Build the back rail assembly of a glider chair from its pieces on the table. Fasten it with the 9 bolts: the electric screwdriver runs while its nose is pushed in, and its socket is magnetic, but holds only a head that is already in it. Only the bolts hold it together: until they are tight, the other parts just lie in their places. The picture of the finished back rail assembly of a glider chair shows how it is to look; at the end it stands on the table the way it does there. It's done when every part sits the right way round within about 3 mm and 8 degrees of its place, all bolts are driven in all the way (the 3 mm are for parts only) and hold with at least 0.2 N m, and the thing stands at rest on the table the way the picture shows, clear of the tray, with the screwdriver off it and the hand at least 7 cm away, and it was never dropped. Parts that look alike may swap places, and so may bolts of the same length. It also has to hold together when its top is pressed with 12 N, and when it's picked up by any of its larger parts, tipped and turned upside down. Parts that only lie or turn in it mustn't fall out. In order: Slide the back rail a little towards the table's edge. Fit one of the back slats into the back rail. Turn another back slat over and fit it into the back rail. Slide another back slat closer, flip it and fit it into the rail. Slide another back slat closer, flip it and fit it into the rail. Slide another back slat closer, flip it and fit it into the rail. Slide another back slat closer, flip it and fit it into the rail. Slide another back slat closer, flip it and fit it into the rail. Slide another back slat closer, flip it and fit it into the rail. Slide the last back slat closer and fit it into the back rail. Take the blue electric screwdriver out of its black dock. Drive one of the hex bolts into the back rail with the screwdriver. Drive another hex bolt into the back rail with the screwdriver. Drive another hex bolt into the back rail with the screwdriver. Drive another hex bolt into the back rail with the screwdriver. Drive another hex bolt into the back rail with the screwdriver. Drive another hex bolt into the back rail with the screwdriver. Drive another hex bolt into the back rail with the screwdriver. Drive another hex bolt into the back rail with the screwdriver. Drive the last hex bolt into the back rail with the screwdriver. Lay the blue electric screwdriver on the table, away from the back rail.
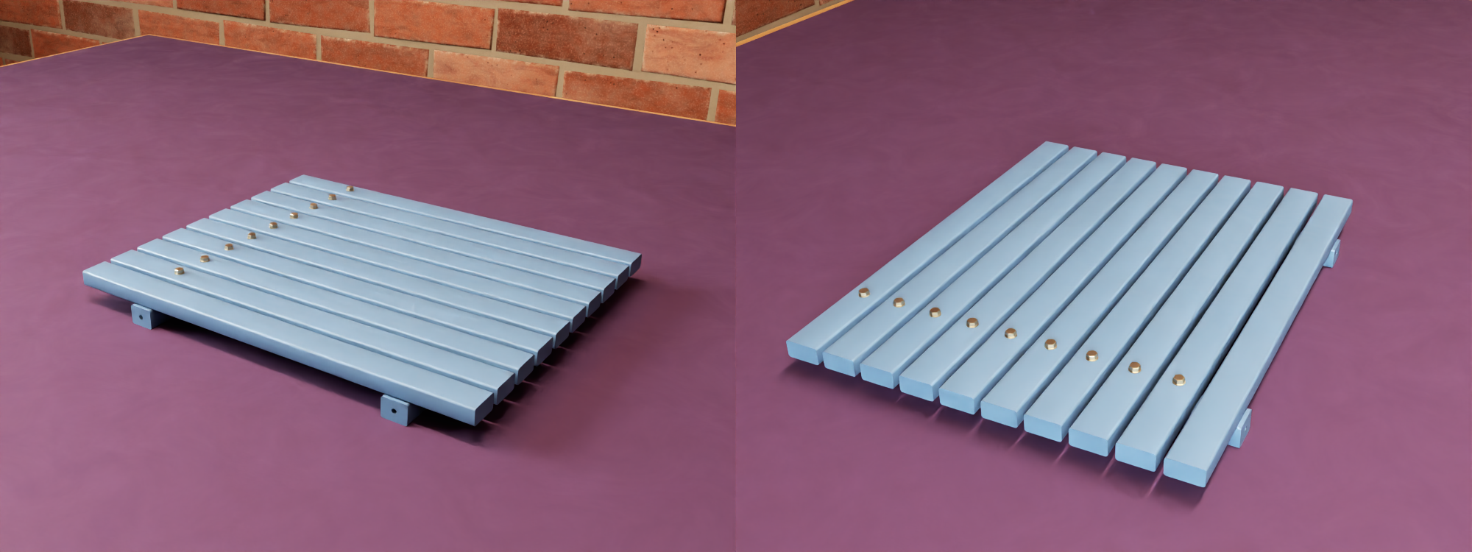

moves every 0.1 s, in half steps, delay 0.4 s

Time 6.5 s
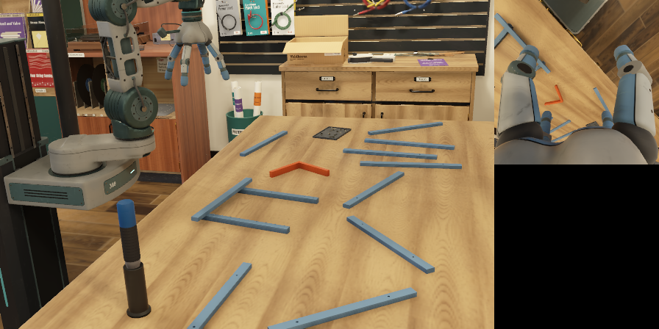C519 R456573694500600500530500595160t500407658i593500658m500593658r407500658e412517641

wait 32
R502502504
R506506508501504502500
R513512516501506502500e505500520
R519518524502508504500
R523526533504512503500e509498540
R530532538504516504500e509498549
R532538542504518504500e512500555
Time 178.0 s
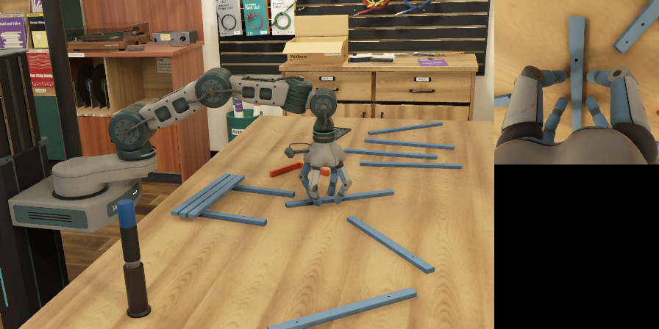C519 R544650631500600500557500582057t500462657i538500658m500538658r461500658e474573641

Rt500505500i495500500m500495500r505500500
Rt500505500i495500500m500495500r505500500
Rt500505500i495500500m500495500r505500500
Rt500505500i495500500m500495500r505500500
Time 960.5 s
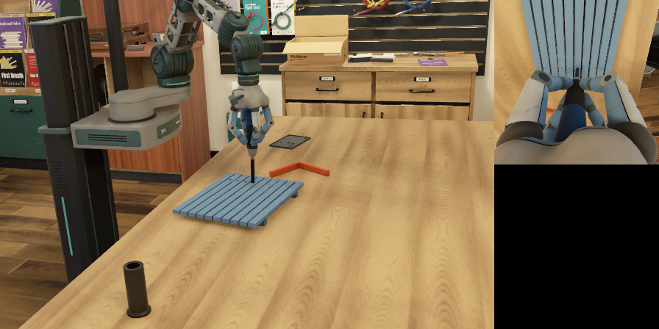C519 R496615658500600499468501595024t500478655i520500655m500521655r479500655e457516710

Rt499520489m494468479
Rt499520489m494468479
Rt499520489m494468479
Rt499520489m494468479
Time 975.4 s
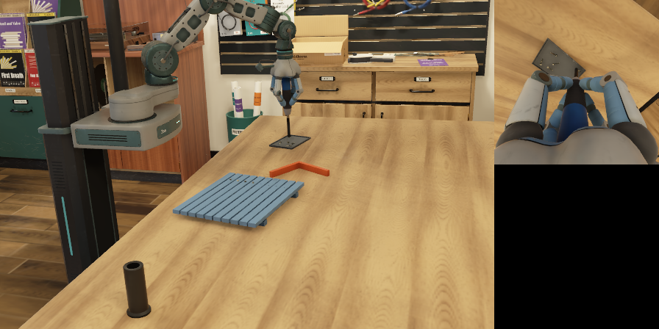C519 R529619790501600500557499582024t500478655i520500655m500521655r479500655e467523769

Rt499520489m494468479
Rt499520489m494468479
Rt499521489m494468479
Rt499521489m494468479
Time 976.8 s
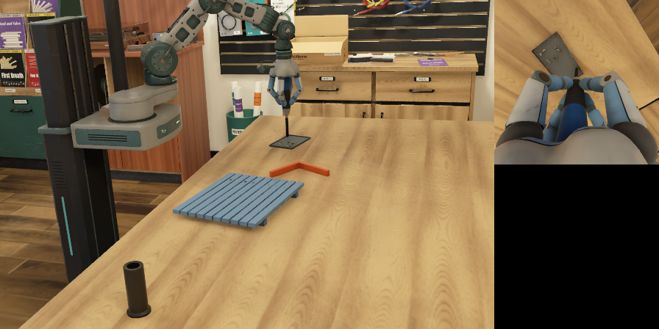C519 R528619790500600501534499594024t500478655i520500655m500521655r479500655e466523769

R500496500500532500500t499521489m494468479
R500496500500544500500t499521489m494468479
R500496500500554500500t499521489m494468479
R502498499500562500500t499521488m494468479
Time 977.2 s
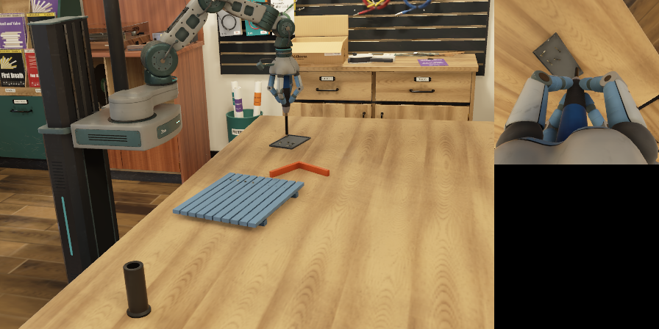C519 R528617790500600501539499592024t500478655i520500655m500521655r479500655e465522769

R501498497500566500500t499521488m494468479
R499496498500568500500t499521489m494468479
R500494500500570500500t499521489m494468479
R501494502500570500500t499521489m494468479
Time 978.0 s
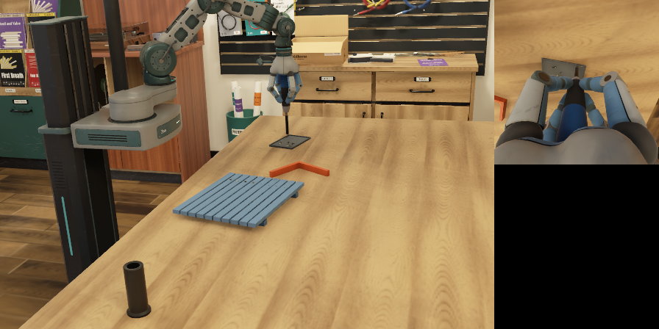C519 R528616790500600500595500532024t500478655i520500655m500521655r479500655e465523770

R502496499500568500500t499521489m494468479
R502496499500562500500t499521488m494468479
R500496500500552500500t499521488m494468479
R500496500499542498500t499521489m494468479
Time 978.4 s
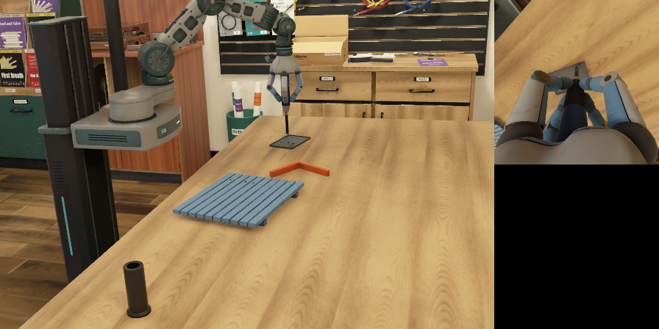C519 R528616790500600499598500481024t500478655i520500655m500521655r479500655e465524770

R500498500501530497500t499521489m494468479
R499496496504520499500t499521489m494468479
R496494487508512498500t499521488m494468479
R491494473515508495500t499521488m494468479
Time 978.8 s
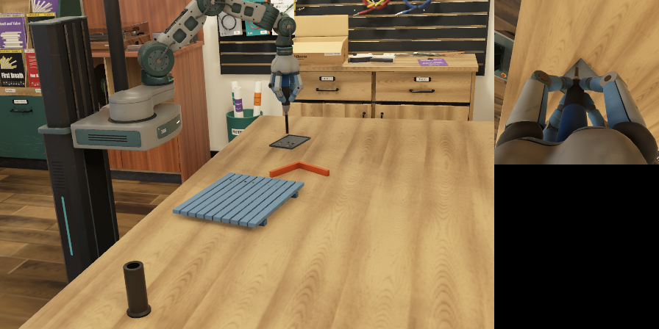C519 R529616790500600499581500442024t500478655i520500655m500521655r479500655e465525771

R484494463522510491500t499521488m494468479
R481494454530512490500t499521489m494468479e462472447
R475498443538514488500t499521489m494468479
R472506433548516487500t499521488m494468479
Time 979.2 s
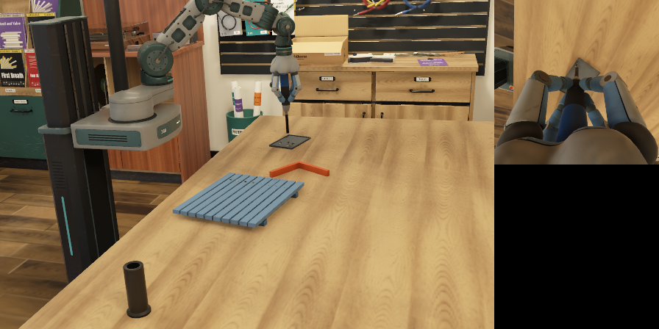C519 R528615789502600503573501431024t500478655i520500655m500521655r479500655e463523769

R469518424556518486500t499521488m494468479
R468530422561520487500t499521488m494468479
R470540426562518490500t499521489m494468479
R472546433560516491500t499520489m494468479
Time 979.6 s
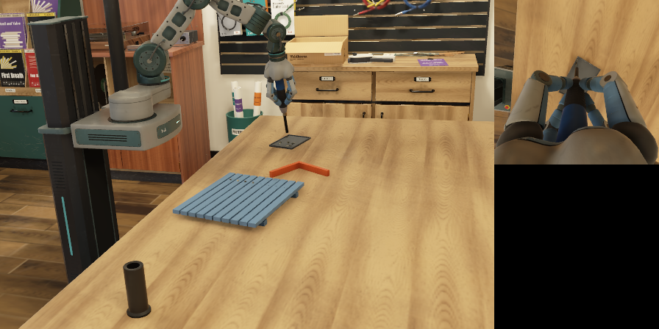C519 R524615779512596525566512426024t500478655i520500655m500521655r479500655e456518759

R477548442554514493500t499520489m494468479e543582366
R480546456548512493500t499520489m494468479
R483544468539508496500t499520489m494468479
R489538474531506498500t499520489m494468479
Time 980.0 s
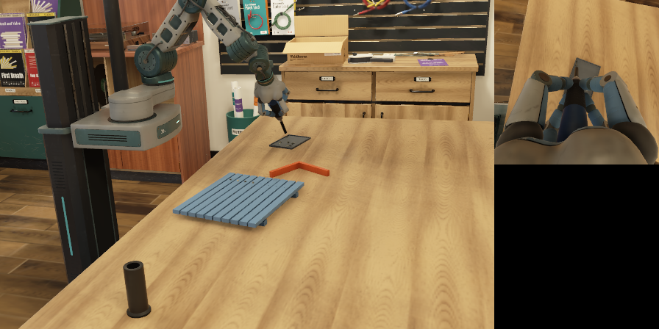C519 R518622765525576560558538428024t500478655i520500655m500521655r479500655e458519737

R493532479523504499500t499520488m494468478
R493524485518502498500t499520488m494468478
R495518491512502498500t499520489m494468479
R496512495508502499500t499520489m494468478
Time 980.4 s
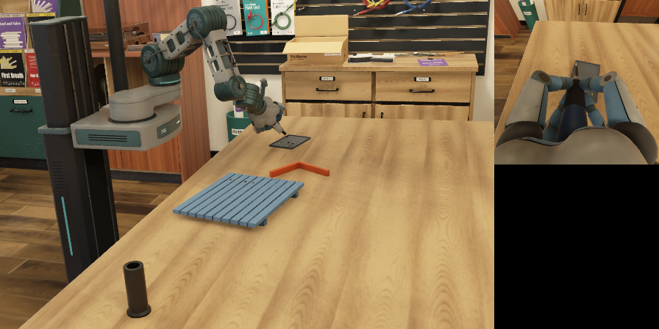C519 R515631757533552579555557439024t500478655i520500655m500521655r479500655e466536712

R497508497504502501500t499520489m494467478
R497504497504500501500t499520489m494467478
Rt499520489m494467478
R500500500500500500500t499520489m494467478
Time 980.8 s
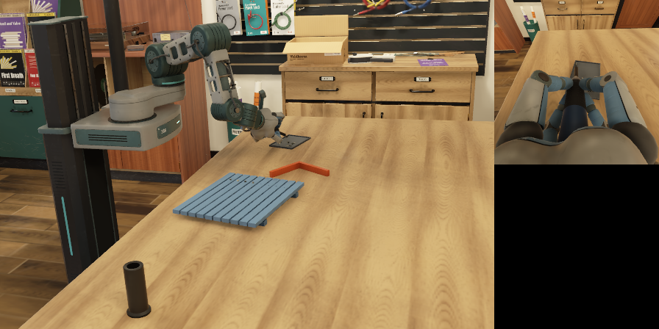C519 R514636755535542584554564446024t500478655i520500655m500521655r479500655e468548701

Rt499520489m494467478
R500498500t499520489m494467478
Rt499520489m494467478
Rt499520489m494467478
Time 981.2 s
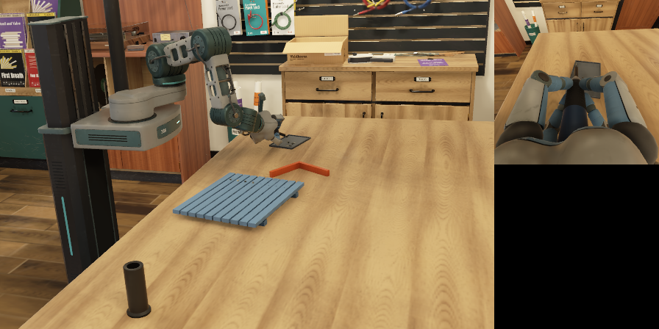C519 R514636754535539585554565447024t500478655i520500655m500521655r479500655e469551698

Rt499520489m494467478
Rt499520489m494467478
Rt499520489m494467478
Rt499520489m494467478
Rt499520489m494467478
Rt499520489m494467478
Rt499520489m494467478
Rt499520489m494467478
Rt499520489m494467478
R500500500t499520489m494467478
R502502508t499520489m494467478
R505506515t499520489m494467478
R506508519t499520489m494467478
R507506517t499520490m494467478
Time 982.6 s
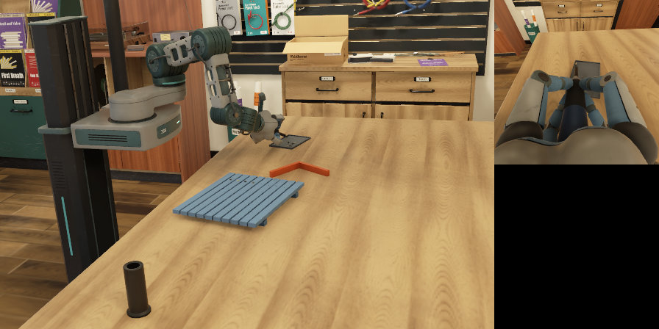C519 R514636754535540585554565447024t500478655i520500655m500521655r479500655e469551699

R506504513t499520490m494467478
R503504510t499520490m494467478
R502504506t499520489m494467478
R501504504t499520489m494467478
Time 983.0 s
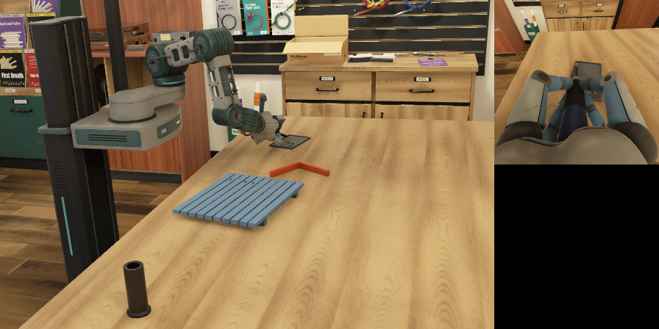C519 R515638757535540585554565447024t500478655i520500655m500521655r479500655e470552700

R501506504t499520489m494467478
R501506504t499520490m494467478
R502502506t499520490m494467478
R502500508t499520490m494467478
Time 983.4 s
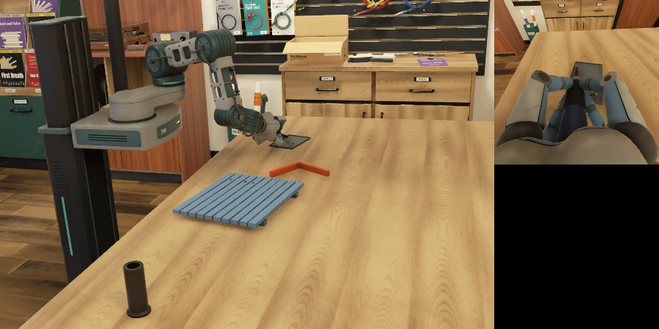C519 R516639759535540585554565447024t500478655i520500655m500521655r479500655e472553701

R502500508t499520490m494467478
R502498506t499520490m494467478r534500478
R502498506t499520490m494467478
R502498506t499520490m494467478
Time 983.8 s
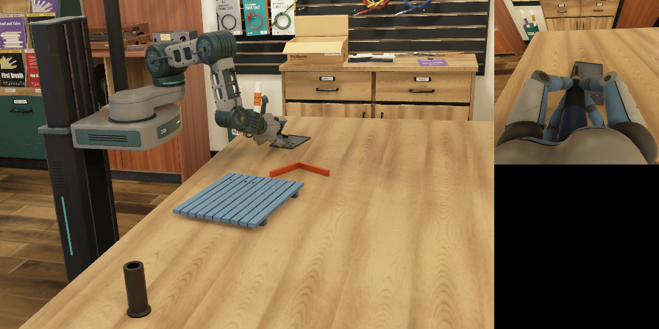C519 R516640760535540585554565447024t500478655i519500655m500521655r479500655e472554702

R500500506t499520490m494467478
R497500505t499520490m494467478
R496498506t499520490m494467478
R496498506t499520490m494467478e494502508
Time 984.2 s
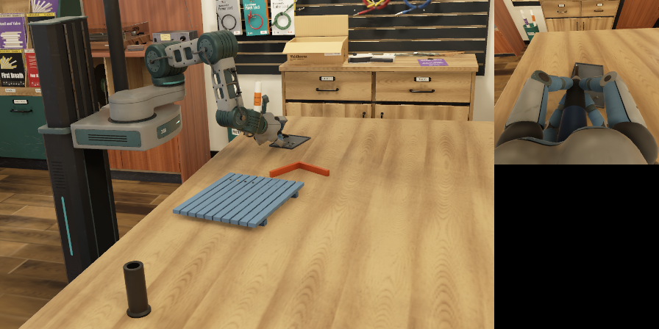C519 R517640762535540585554565447024t500478655i519500655m500521655r479500655e473554703

Rt499520489i474500484m494467477r534500477
Rt499520489m494467478
Rt499520489m494467477
Rt499520490m494467478
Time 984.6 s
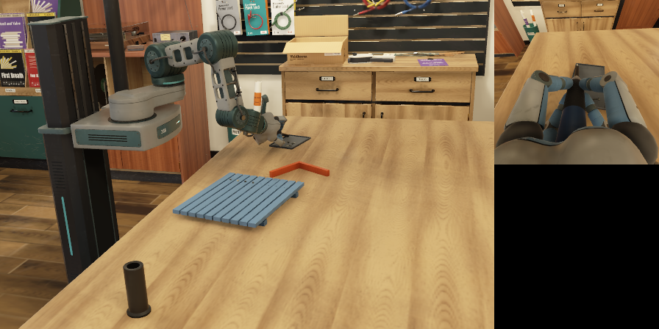C519 R516640763536540585554565447024t500478655i519500655m500521655r479500655e473554703

Rt499520490m494467478
Rt499520490m494467478
R501500502t499520489m494467477
R501500504t499520489m494467477
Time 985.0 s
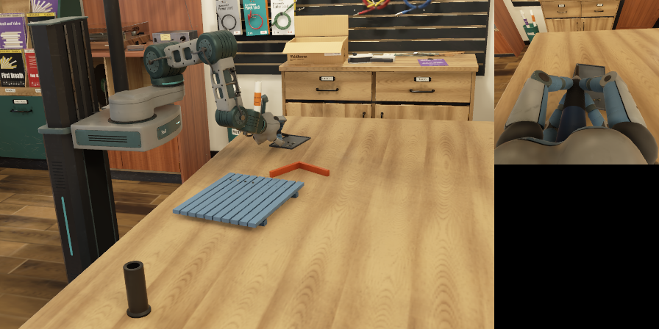C519 R516640763536539585554565447024t500478655i519500655m500521655r479500655e472555704

Rt499520490m494467478
Rt499520490m494467478
Rt499520490m494467478
Rt499520490m494467478
Rt499520490m494467478
R501500502497498497500t499520490m494467478
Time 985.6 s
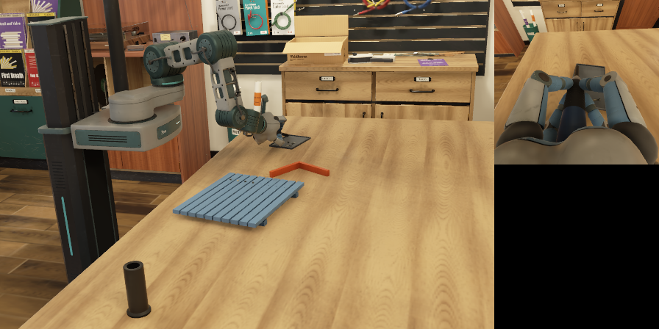C519 R516640763536540585554565447024t500478655i519500655m500521655r479500655e472555704

R501498502494494487500t499520490m494467478
R499498503490488476500t499520490m494467478
R499500503485484467500t499520490m494467478
R501500502483482461500t499520489m494467477
R501500502481480456500t499520489m494467477
R501500502478478452500t499520490i474500485m494467478e485508513
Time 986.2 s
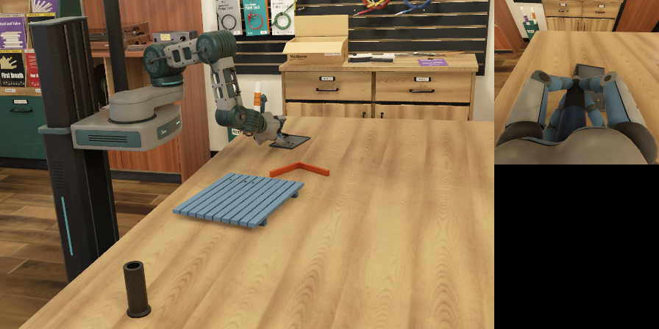C519 R516640763536539585560560447024t500478655i519500655m500521655r479500655e472554704

R499500503478476452500t499520490m494467478
R499500503478476452500t499520490m494467478
R499500503478478452500t499520489m494467477r535500476
R499500503480478452500t499520489m494467477
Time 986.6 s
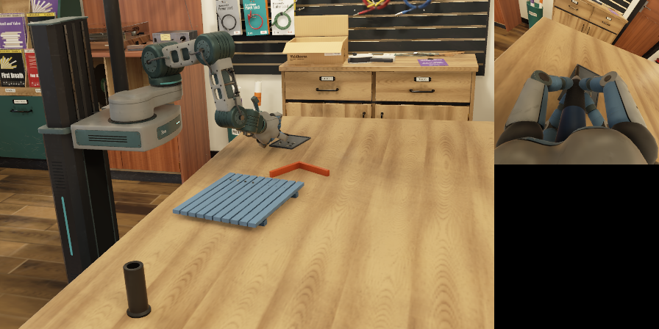C519 R516640763536539585581533451024t500478655i519500655m500521655r479500655e471555706

R499500503480476452500t499520489m494467477
R500500500478476452500t499520489m494467478r534500477e483512514
R499500503478478452500t499520489m494467478
R499500503478478450500t499520489m494467478
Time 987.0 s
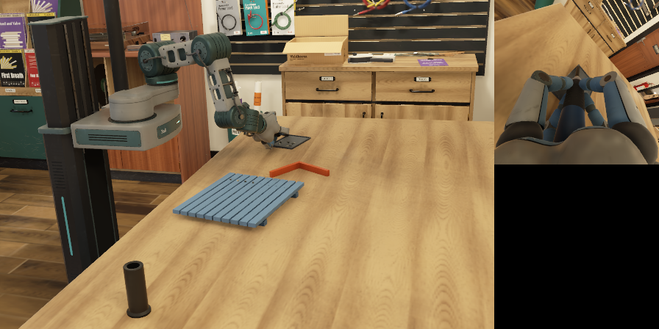C519 R516640764536539585593495463024t500478655i519500655m500521655r479500655e468557708

R500500500480478452500t499520489m494467478
R501500502480476452500t499520489m494467478r535500476
R499500503478476452500t499520489m494467478
R499500503479478454500t499520489m494467478r534500477
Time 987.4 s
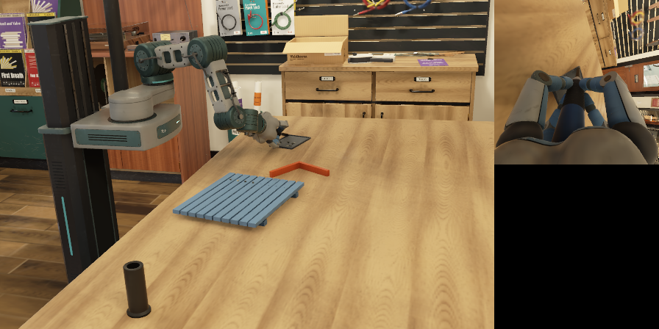C519 R516640764536539585589458482024t500478655i519500655m500521655r479500655e465559710

R499500503481480456500t499520489i474500485m494467478r533500478
R501500502483482461500t499520489m494468478
R501500502486484469500t499520489m494468478e501502502
R503498501488488476500t499520489m494468478
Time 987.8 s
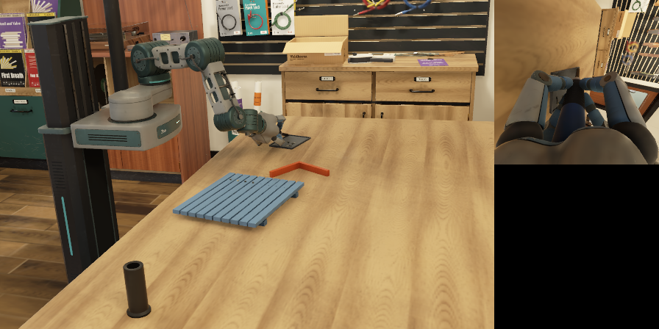C519 R516640763535539585570428504024t500478655i520500655m500521655r479500655e462561712

R504494499493492485500t499520489m494468478
R506486498493496492500t499520489m494468478
R506480498493498498500t499520489i474500484m494468478
R503474497490498501500t499520489m494468478r533500477
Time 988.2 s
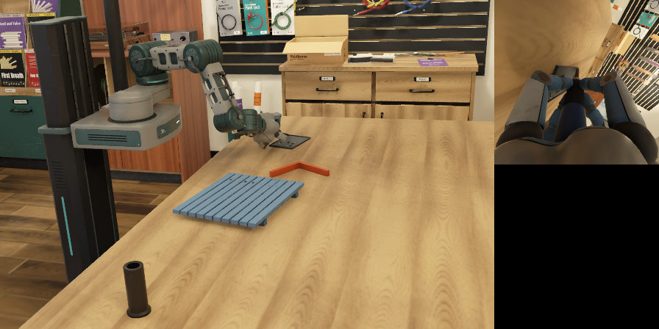C519 R516641763536539585547414520024t500478655i520500655m500521655r479500655e461562713

R506470498486498502500t499520489m494468478r534500477
R508464499480498504500t499520489m494468478
R509460503477498507500t499520489m494468478
R512454505473498509500t499520489m494468478
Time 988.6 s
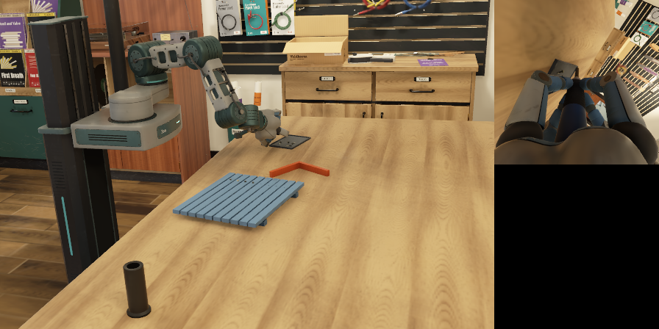C519 R517638763535541584541413526024t500478655i520500655m500521655r479500655e460559714

R513454506473496507500t499520489m494468478
R513456508475496506500t499520489m494468478
R511466507479498507500t499520489m494468478
R508476504485500505500t499520489m494468478
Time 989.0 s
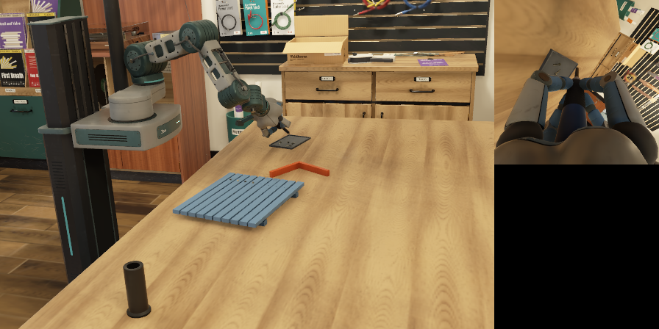C519 R518631763532555577544419539024t500478655i520500655m500521655r479500655e458548720

R505484503490500503500t499520489m494468478
R503490501t499520489m494468478
Rt499520489m494468478
R502496499499500498500t499520489m494468478
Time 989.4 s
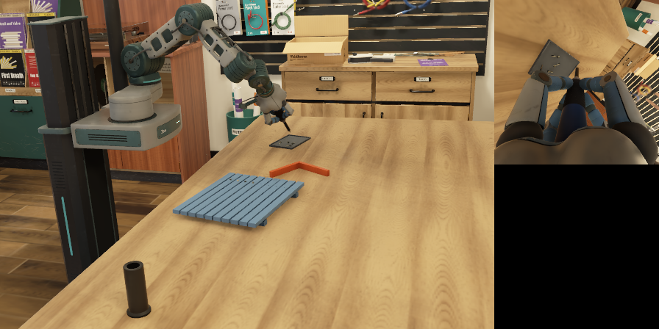C519 R521623764528568567547429553024t500478655i520500655m500521655r479500655e455535730

Rt499520489m494468479
Rt499520489m494468479
R499500498t499520489m494468479
Rt499520489m494468479
